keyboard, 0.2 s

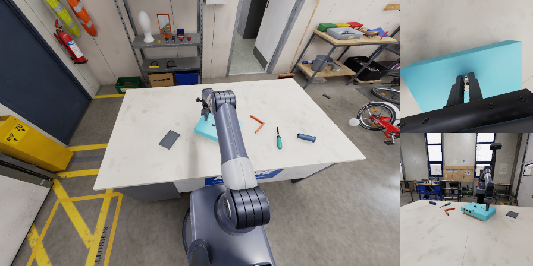R 51 763 694, 0 100 -1, 38 1 92, 12. Base. Head -6 54. Camera 843, 0 81 59, 100 0 0

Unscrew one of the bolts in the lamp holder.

> x1
